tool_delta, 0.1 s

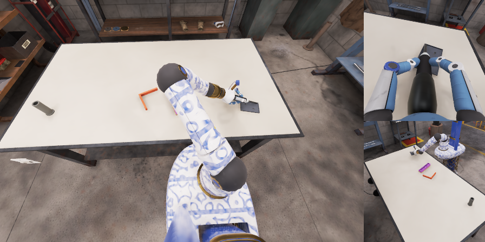R 357 640 502, 90 43 9, -7 34 -94, 22, tips 0 -19 146, 16 10 145, -17 9 147. Base. Camera 700, 0 88 48, 100 0 0

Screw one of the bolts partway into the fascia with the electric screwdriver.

R500499501500500485485t499523487i475482481m529484480 B500500500
